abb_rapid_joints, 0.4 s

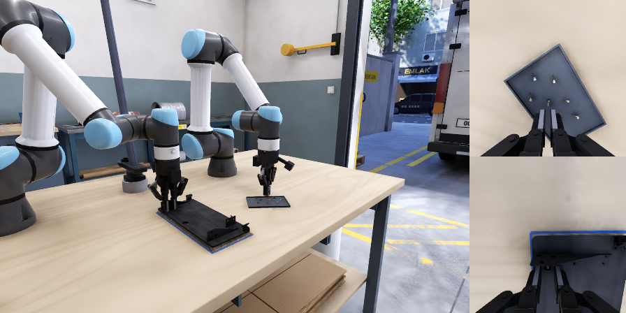R joints 40 13 124 137 89 42, 326 -19 46, -1 0 -100, 3 100 0, 17. L joints -4 4 135 139 90 -166, 451 311 48, -1 0 -100, 31 -95 0, 6. Camera 1067 -408 379, -72 66 -22, 67 74 0
T_ROB_R: MoveAbsJ [39.9,13.4,124.2,137.1,89.2,41.5], vmax, fine, tool0;
T_ROB_R: g_MoveTo 17.2;
T_ROB_L: MoveAbsJ [-3.7,4.1,135.4,139.0,89.9,-165.5], vmax, fine, tool0;
T_ROB_L: g_MoveTo 6.0;

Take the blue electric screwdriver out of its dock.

T_ROB_R: MoveAbsJ [39.9,12.2,123.6,135.3,89.2,41.5], vmax, fine, tool0;
T_ROB_L: g_MoveTo 8.0;
